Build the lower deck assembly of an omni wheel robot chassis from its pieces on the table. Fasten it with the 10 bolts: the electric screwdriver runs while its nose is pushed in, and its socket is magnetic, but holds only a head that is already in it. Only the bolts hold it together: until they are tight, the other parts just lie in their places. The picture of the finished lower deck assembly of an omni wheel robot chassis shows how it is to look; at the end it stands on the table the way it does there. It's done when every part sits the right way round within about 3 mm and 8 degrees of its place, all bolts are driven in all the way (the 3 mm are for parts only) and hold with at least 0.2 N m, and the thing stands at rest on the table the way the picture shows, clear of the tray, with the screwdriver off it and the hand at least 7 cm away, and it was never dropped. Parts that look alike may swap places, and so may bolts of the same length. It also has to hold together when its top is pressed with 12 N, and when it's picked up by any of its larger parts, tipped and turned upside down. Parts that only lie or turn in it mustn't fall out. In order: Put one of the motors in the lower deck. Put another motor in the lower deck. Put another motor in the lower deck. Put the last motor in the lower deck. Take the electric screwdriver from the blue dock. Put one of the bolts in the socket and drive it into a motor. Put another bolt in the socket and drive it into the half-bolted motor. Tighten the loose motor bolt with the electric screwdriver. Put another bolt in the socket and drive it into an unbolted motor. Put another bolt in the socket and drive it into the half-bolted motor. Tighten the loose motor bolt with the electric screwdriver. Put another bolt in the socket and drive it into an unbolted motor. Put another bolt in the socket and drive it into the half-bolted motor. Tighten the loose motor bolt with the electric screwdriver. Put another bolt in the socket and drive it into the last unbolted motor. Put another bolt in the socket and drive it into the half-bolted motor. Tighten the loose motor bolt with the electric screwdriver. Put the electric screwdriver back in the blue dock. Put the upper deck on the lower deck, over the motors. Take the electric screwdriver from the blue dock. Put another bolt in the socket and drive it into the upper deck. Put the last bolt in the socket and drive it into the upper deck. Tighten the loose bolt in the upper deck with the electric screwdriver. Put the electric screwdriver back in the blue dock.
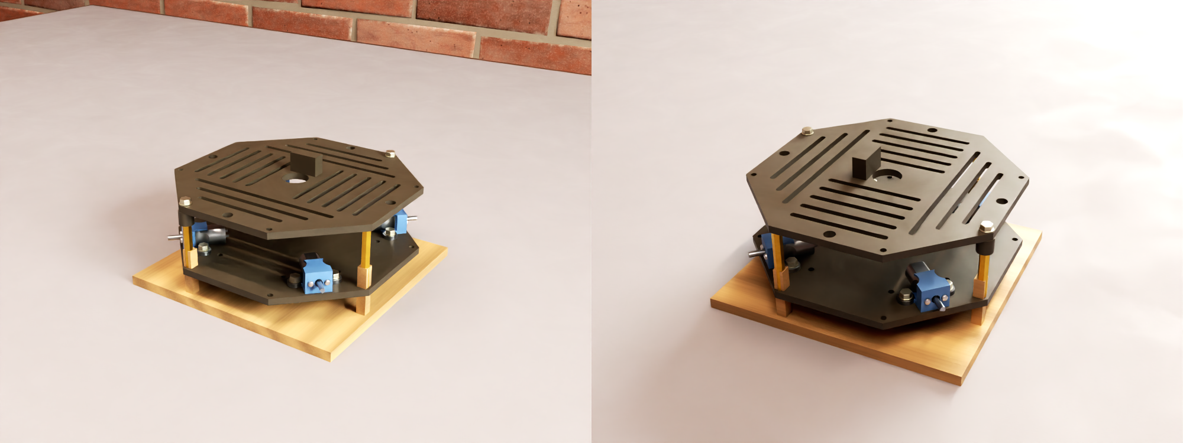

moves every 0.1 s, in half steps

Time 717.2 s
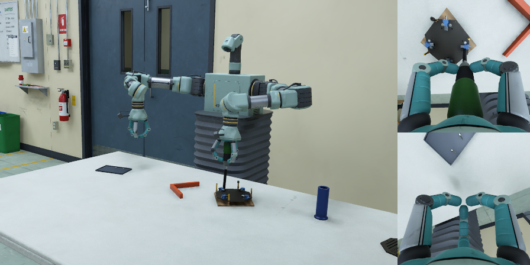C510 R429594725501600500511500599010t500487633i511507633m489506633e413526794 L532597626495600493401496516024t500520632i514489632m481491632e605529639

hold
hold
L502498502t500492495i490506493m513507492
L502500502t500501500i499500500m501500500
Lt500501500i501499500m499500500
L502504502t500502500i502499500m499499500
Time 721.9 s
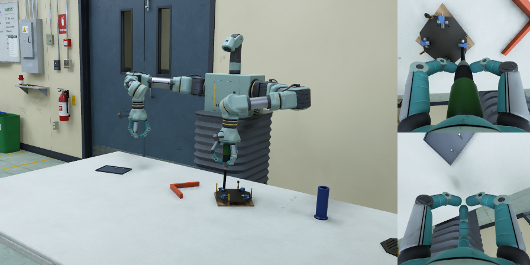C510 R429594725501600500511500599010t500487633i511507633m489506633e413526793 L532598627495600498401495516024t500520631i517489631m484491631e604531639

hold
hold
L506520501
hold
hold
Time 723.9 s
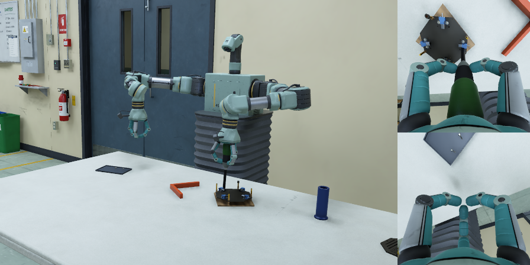C510 R429594725501600500511500599010t500487633i511507633m489506633e413526793 L532598627495600497401495516024t500520631i516488631m483492631e604531639

hold
hold
hold
L506516503
L505512505
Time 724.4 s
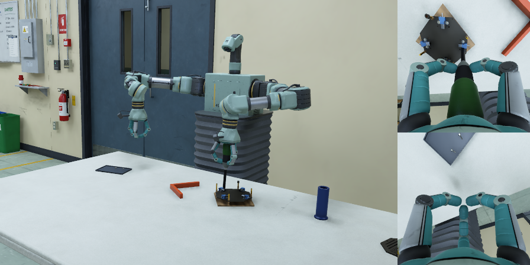C510 R429594725501600500511500599010t500487633i511507633m489506633e413526793 L532598627495600497401495516024t500520631i516488631m483492631e604531639

L505508505
L506502503
L506498503
L506496503i478515480
Lm523511481
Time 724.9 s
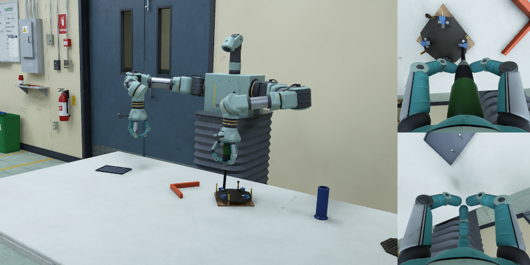C510 R429594725501600500511500599010t500487633i511507633m489506633e413526794 L532598627495600497401495516023t500520631i516488632m483492631e605530639

hold
L503502505
Lt500484489i478515481
hold
hold
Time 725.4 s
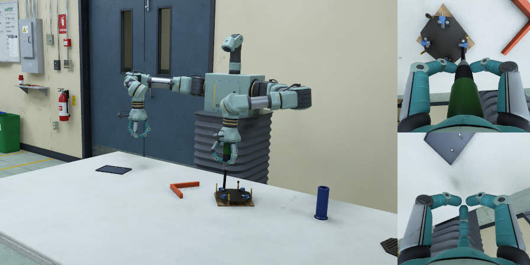C510 R429594725501600500511500599010t500487633i511507633m489506633e413526794 L532597627495600497401495516024t500520631i516488632m483492631e605530639

hold
Lm522511482
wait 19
L504502503
L506502503500500502500
L509500506499500506500
L516502511494500513500
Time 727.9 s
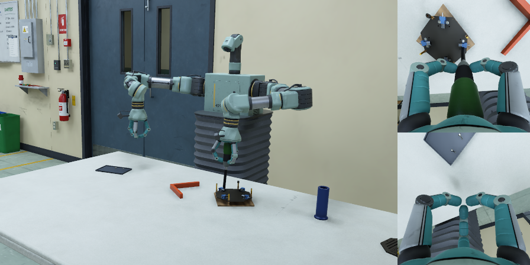C510 R429594725501600500511500599010t500487633i511507633m489506633e413526794 L533597627493600496401493516024t500520631i516488632m483492631e606530639

L526504515490502521500
L533506520485502528500
L538510523481502535500
L540510526479500537500
L538512523479500535500
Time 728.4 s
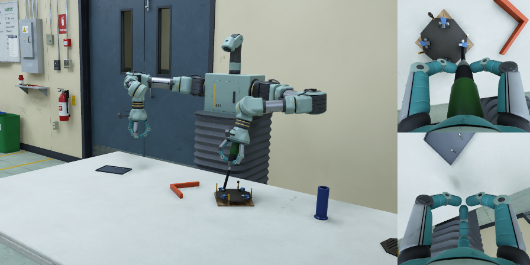C510 R429594725501600500511500599010t500487633i511507633m489506633e413526794 L538599630473595485405476518024t500520631i516488632m483493631e622535643

L533506520484502530500
L525498517488502522500
L518482513494504513500
L512464510495508503500
L510448512495518493500t500485489i479514481
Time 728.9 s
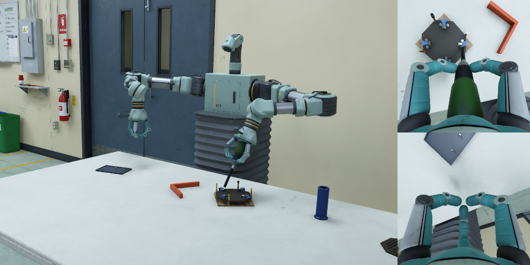C510 R429594725501600500511500599010t500487633i511507633m489506633e413526794 L542597632462590480409467523024t500520632i516488632m483492632e634537649

L512438514495530483500t500485490m522510483
L513432517493546472500
L517432519494562464500
L518432522495572460500
L521432520497580459500i480514482m521510483
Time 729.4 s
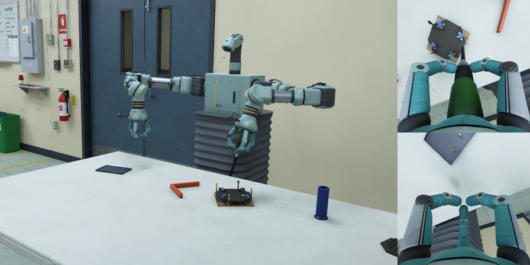C510 R429594725501600500511500599010t500487633i511507633m489506633e413526794 L545585636475596487418486555024t500520632i516488632m483492632e631529647

L521434520499582459500
L523436520503584460500e452432487
L521442520507582463500
L519448520508576467500
L513458517509564473500
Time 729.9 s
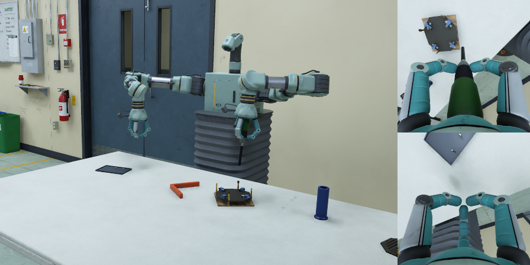C510 R429594725501600500511500599010t500487633i511507633m489506633e413526794 L549574639496600498458500591024t500520632i516488632m483492632e624517645

L510468512508548479500
L506478509506532487500
L503486505
hold
hold
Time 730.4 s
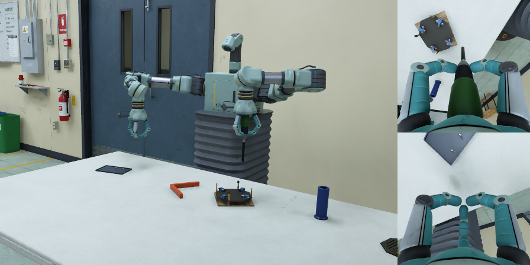C510 R429594725501600500511500599010t500487633i511507633m489506633e413526794 L550571641503600501475499597024t500520632i516488632m483492632e620512645

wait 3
L502496502
hold
hold
B500502500
B500508500
B500517500
B500526500
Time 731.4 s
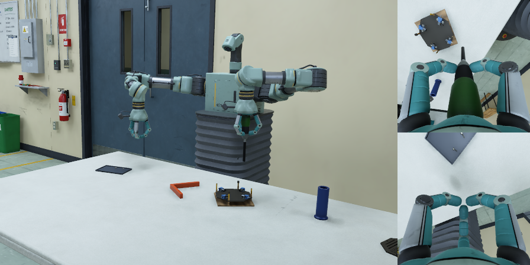C510 R431595723501600500511500599010t500487633i511507633m489506633e416526792 L552571639503600501475500597024t500520632i516488632m483492632e622512643

B500534500
B500542500
B499548500
B499554500
B500559500
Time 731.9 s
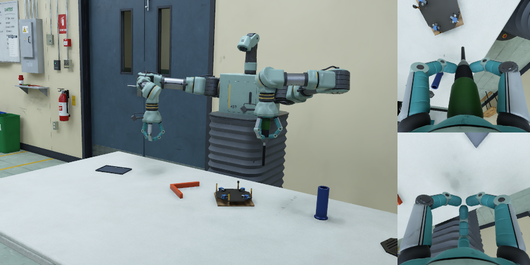C510 R450594709501600500511500599010t500487633i511507633m489506633e435526778 L572571625503600501474500597024t500520632i516488632m483492632e641513629

B500563500
B500566500
Li480515482 B500569500
B500570500
B499569500
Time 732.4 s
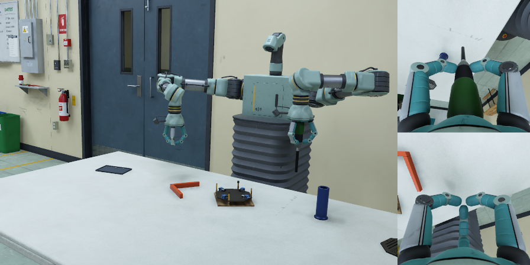C510 R479594688501600500511500599010t500487633i511507633m489506633e464526757 L601571604503600501475500597024t500520632i516488632m483492632e670512608

B499568501
B499566501
B500562500
B500557500
B500552500
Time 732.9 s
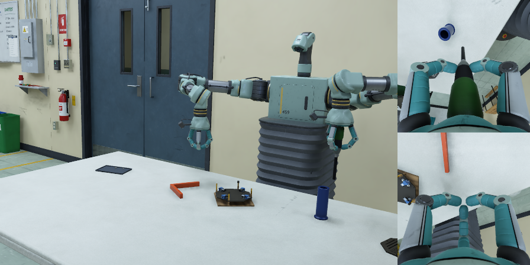C510 R508594668500600500511500599010t500487633i511507633m489506633e492526737 L629571584503600501474499597024t500520632i516488632m483492632e698512588

B500547500
B500540500
B500532500
B500523500
B500515500
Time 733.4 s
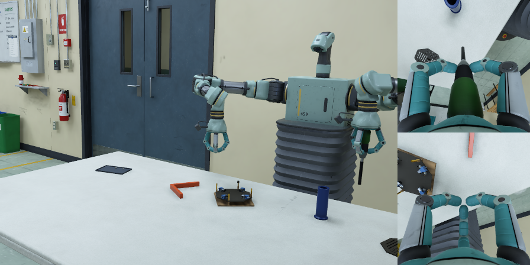C510 R524594656500600500511500599010t500487633i511507633m489506633e508526725 L646571572503600502474499597024t500520632i516488632m483492632e714512576

hold
Lm521510484
hold
hold
hold
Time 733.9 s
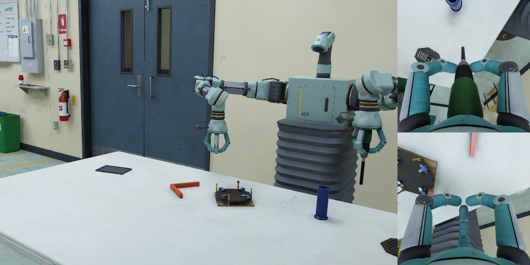C510 R524594656501600500511500599010t500487633i511507633m489506633e509526724 L646571572503600501475500597024t500520632i516488632m483492632e715512576

hold
hold
hold
hold
hold
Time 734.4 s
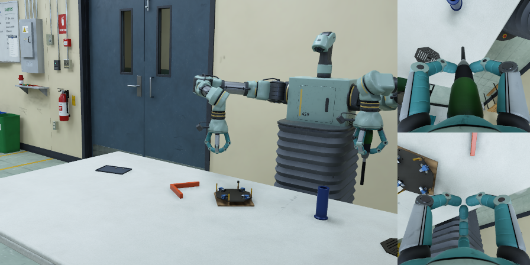C510 R524594655501600500511500599010t500487633i511507633m489506633e509526724 L646571571503600501474499597024t500520632i516488632m483492632e715512576

hold
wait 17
L498496502
L489494502500502500500
L475492506500506500500
L452488508500512500500
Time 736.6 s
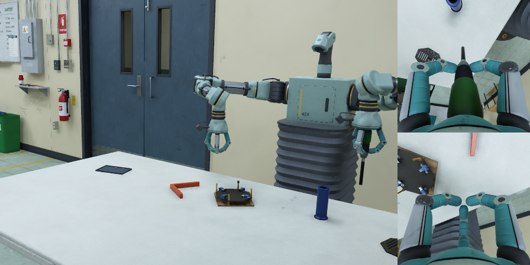C510 R524594655501600500511500599010t500487633i511507633m489506633e509526724 L645571571503600501475499597024t500520632i516488632m483492632e714512575

L427484511500518500500
L404480511500522500500
L390478513500526500500i480514481
L388482512500526502500
L396486512500526502500
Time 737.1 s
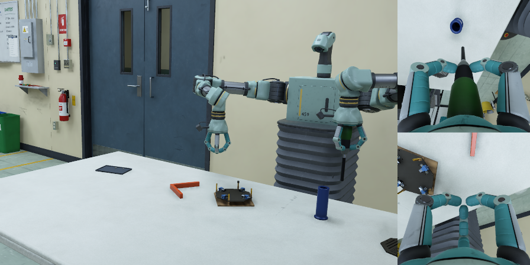C510 R524594655501600500511500599010t500487633i511507633m489506633e509526724 L627568573504600501490499599024t500520632i516488632m483492632e696508573

L415492511500522502500
L437498509500516500500
L462502505
L481502503
L494500501500502502500
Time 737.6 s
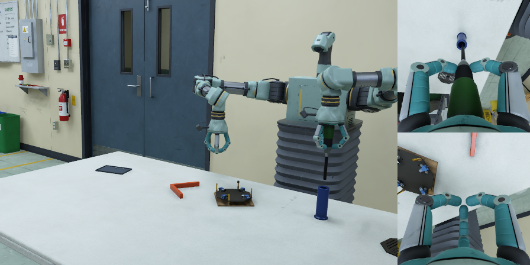C510 R524594655501600500511500599010t500487633i511507633m489506633e509526724 L614568575504600501500499600024t500520632i516488632m483492632e683507573

hold
hold
hold
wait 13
L502500502
L502504500
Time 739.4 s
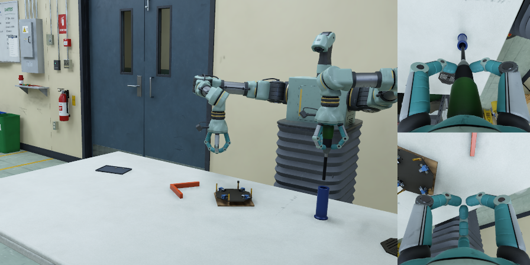C510 R524594655501600500511500599010t500487633i511507633m489506633e509526724 L614568574503600501501499600024t500520632i516488632m483492632e683508572

L502518500
L504536501500500502500
L506556501502500502500
L506570499
L505578497
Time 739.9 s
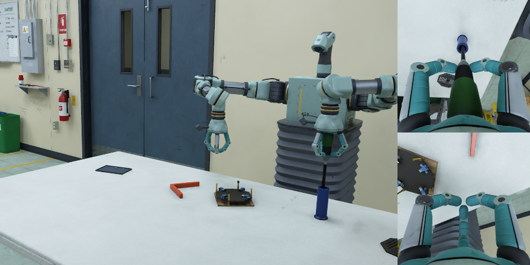C510 R524594655501600500511500599010t500487633i511507633m489506633e509526724 L614577574502600501501499600024t500520632i516488632m483492632e683513571

L502582498
L500582500
L502580502
L501568504
L503552505
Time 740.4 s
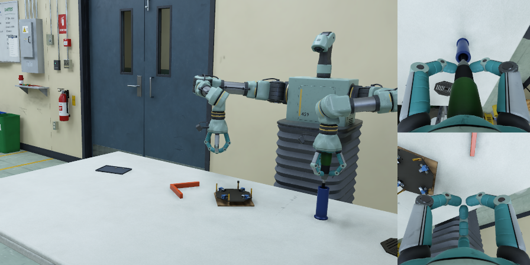C510 R524594655501600500511500599010t500487633i511507633m489506633e509526724 L614593574502600502501498600024t500520632i516488632m483492632e683523570

L502532502
hold
L502504500
hold
hold
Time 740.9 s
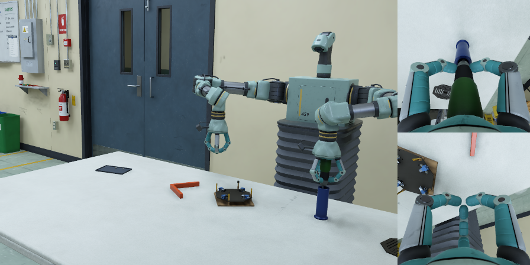C510 R524594655501600500511500599010t500487633i511507633m489506633e509526724 L614598574502600502501498600024t500520632i516488632m483492632e682526570

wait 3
L502498502
L502502502
L502506502
L502508500
L502510500
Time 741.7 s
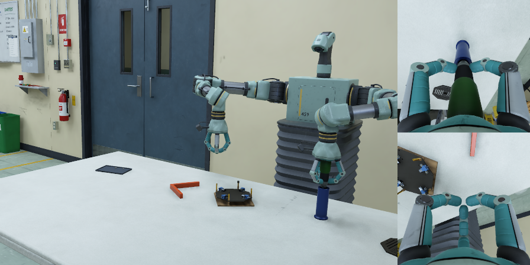C510 R524594655501600500511500599010t500487633i511507633m489506633e509526724 L614599574502600502501498600024t500520632i516488632m483492632e682526569

L502510500m520511484
L502510502
L502508502
L502508502m521510484
L502506502
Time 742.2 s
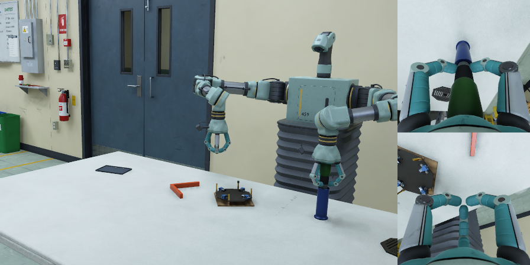C510 R524594655501600500511500599010t500487633i511507633m489506633e509526724 L614601574502600501501499600024t500520632i516488632m483493632e682528569

L502496502
hold
Li480515481
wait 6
Lt500491494i487510490m514507491
Lt500498499i497502499m503501499
L502498502t500501500i501500500m499500500
Lt500502500i502499500m499499500
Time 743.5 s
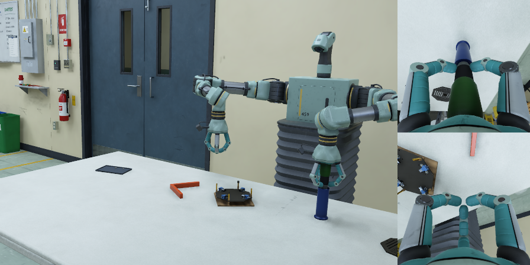C510 R524594655501600500511500599010t500487633i511507633m489506633e509526724 L614601574502600501501499600026t500521632i517487633m481492633e682528569

L502498502t500503499i503499499m498499499
Lt500506499i505498499m495496499
Lt500511503i513494504m487491504
Lt500513509i516493511m484488511
Lt500511510m488492510
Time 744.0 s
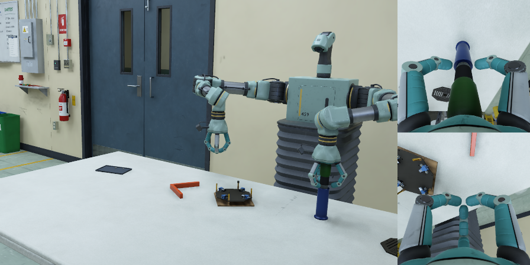C510 R524594656501600500511500599010t500487633i511507633m489506633e509526724 L614601574502600502501498600052t500533636i529482637m469484637e682528569

Lm495496506
Lt500503503i502500502
hold
hold
Lt500502500
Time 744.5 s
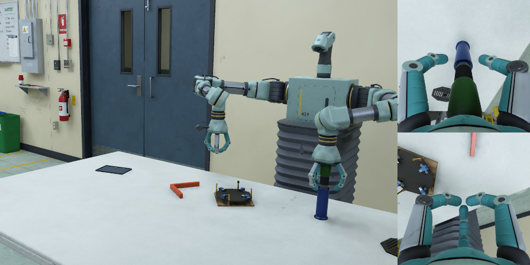C510 R524594655501600500511500599010t500487633i511507633m489506633e509526724 L614601574502600501501498600066t500541643i536479643m464480643e682528569

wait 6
L502496500
L502490500
L502476502
L504458503
L504438503
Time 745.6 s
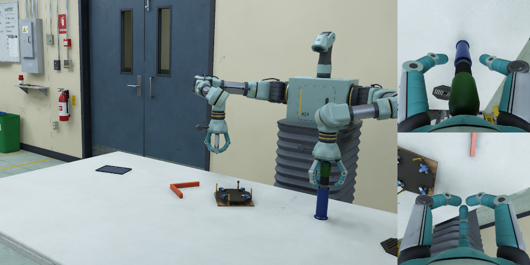C510 R524594655501600500511500599010t500487633i511507633m489506633e509526724 L614598574502600502501498600067t500541643i536479643m464480643e682526569

L504420503
L504408503
L504400503
L504400503
L504408503
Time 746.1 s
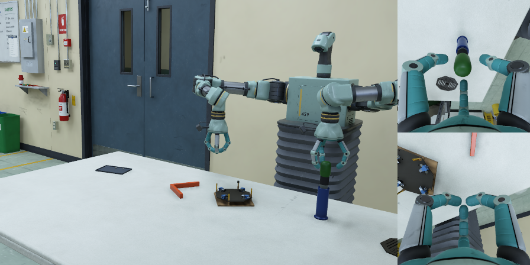C510 R524594655501600500511500599010t500487633i511507633m489506633e509526724 L614580574502600501501499600067t500541643i536479643m464480643e684516571

L502420502
L502440500
L500458500
hold
L502488500
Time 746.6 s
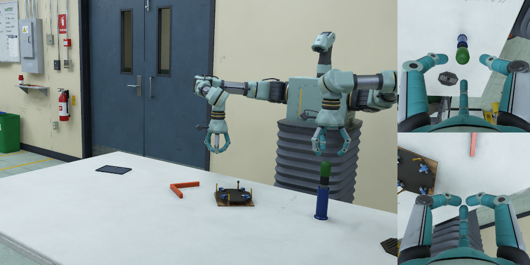C510 R524594655501600500511500599010t500487633i511507633m489506633e509526724 L614571574502600501501499600067t500541643i536479643m464480643e684509572

hold
hold
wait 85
L502494502
L502488500
L505484497500498500500t500495495i493504490m507504490
